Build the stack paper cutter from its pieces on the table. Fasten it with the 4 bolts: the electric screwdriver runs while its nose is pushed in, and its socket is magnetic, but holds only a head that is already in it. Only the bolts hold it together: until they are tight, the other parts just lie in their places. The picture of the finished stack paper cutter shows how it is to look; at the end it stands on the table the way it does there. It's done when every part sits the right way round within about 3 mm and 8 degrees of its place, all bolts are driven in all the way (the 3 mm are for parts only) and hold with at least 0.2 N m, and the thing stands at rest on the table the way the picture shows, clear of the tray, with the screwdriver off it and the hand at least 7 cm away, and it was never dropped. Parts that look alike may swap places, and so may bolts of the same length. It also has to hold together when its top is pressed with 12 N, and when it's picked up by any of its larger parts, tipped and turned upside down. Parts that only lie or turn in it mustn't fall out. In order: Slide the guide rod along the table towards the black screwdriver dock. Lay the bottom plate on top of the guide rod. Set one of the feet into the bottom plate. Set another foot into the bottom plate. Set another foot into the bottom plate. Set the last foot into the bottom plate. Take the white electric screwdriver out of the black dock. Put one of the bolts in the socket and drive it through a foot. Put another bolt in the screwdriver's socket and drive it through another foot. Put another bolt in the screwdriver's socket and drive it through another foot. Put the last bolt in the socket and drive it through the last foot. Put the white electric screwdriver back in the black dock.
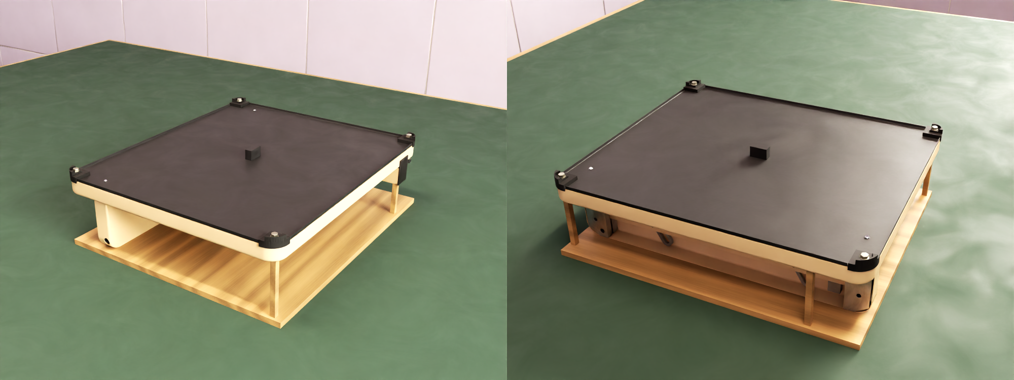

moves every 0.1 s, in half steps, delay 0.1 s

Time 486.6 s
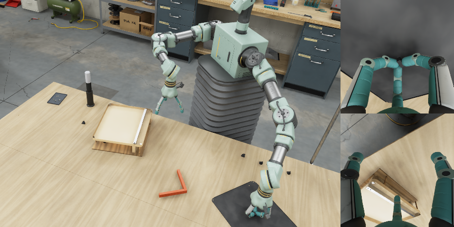C538 R519760597500600500519500402142t500418647i572541646m429541647e501693666 L619791451500600500412500452005t500518632i505498633m492497633e642699509

Lt500485491i481511481m519509482
Lm518510483
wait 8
L502494504
L503484505
L503470505
L502448504498500501500
L501430502
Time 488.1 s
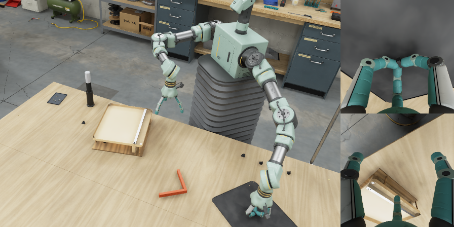C538 R519760597500600500519500402142t500418647i572541646m429541647e501693666 L619789451500600501412501452003t500516632i504497633m494497633e644697509

L501414502
L499402503
L502396504
L503394503
L503404505
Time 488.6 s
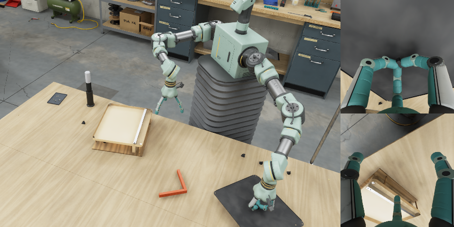C538 R519760597500600500519500402142t500418647i572541646m429541647e501693666 L619774451500600500412500452003t500516632i504497633m494497633e651689510

L503416505
L501432506
L503446505
L501462506
hold
